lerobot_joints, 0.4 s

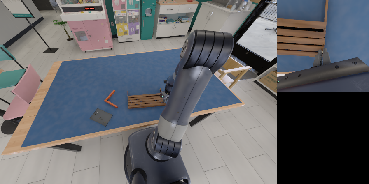R joints 28 31 113 0 36 -43, 356 -158 41, 0 0 -100, 26 -97 0, 6. Torso joints 430. Base. Camera 13 138 687, 59 -12 -80, -20 -98 0
{"j1.pos": 28.2, "j2.pos": 30.8, "j3.pos": 113.0, "j4.pos": -0.1, "j5.pos": 35.7, "j6.pos": -42.7, "grip.pos": 5, "t1.pos": 430.1, "forward.pos": 0.0, "left.pos": 0.0, "turn_left.pos": 0.0}

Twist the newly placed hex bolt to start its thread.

{"j1.pos": 28.5, "j2.pos": 31.1, "j3.pos": 112.8, "j4.pos": 0.4, "j5.pos": 35.8, "j6.pos": 7.3, "grip.pos": 3, "t1.pos": 429.8, "forward.pos": 0.0, "left.pos": -0.2, "turn_left.pos": 0.0}
